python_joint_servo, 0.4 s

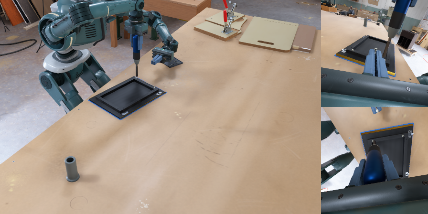R joints 125 19 -103 103 -58 83 -2, 374 -24 211, 0 -2 -100, 99 -17 0, 35. L joints 44 54 -64 102 -22 47 -99, 420 71 92, 0 -100 -2, -100 0 0, 2. Torso joints 265. Base. Camera 1247 -1395 991, -39 72 -58, 88 48 2
right.servo_j([2.183, 0.326, -1.799, 1.802, -1.012, 1.456, -0.028])
right.gripper.move(0.035)
left.servo_j([0.760, 0.944, -1.109, 1.778, -0.387, 0.817, -1.727])
left.gripper.move(0.002)
torso.move(0.265)
base.move(0.000, 0.000, 0.000)

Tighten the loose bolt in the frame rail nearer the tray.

right.servo_j([2.180, 0.323, -1.818, 1.834, -1.018, 1.420, -0.008])
right.gripper.move(0.000)
left.servo_j([0.758, 0.943, -1.109, 1.776, -0.387, 0.818, -1.730])
left.gripper.move(0.005)
torso.move(0.266)
